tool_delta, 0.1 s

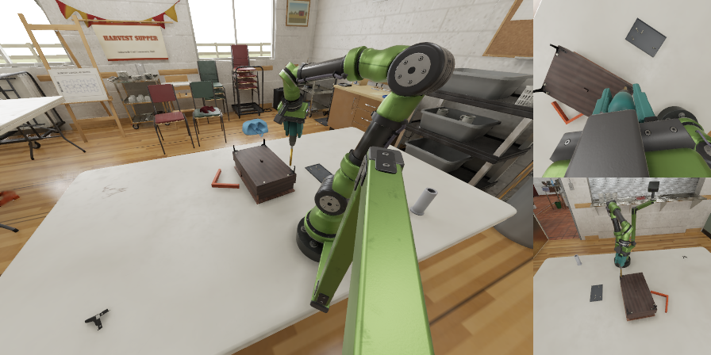R 106 286 671, 16 93 34, 91 0 -41, 39. Camera 561, 0 60 80, 100 0 0

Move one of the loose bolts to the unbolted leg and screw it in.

R497503508500500500490
